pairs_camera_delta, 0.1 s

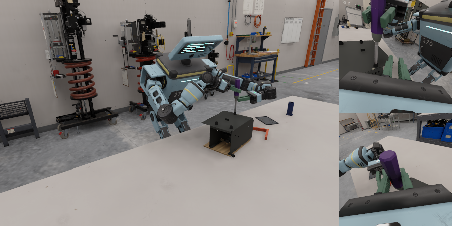R 410 -136 1245, 94 33 8, -4 35 -94, 27. L 445 -86 1333, -98 19 -2, -8 -34 94, 14. Base. Camera 624, -4 -94 -35

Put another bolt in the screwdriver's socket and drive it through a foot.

R: position x=-1 y=+2 z=+1 rotation rx=+0.0 ry=+0.1 rz=+0.0 grip=-27 | L: position x=+0 y=+0 z=+0 rotation rx=+0.0 ry=-0.1 rz=+0.2 | base forward=+0 left=+0 turn_left=+0.0
